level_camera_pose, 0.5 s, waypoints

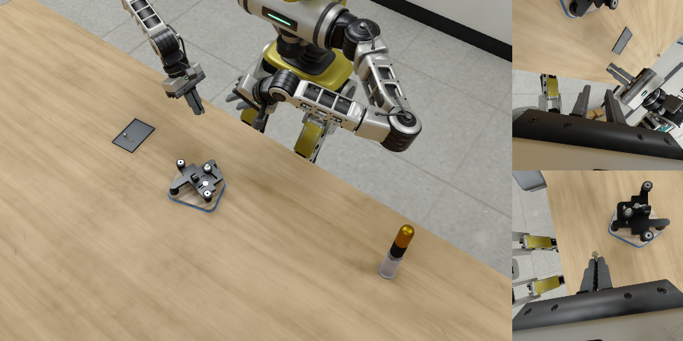R -137 1082 1015, 37 88 -29, -63 1 -77, 4. L -31 1012 980, -56 71 42, -74 -66 13, 27. Base. Camera 1228, 2 80 60, 100 -2 0
R466771504537588471437501423004 L492753495444571542426434513027 B500500500

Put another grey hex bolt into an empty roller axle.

R482763502549578462439500420000
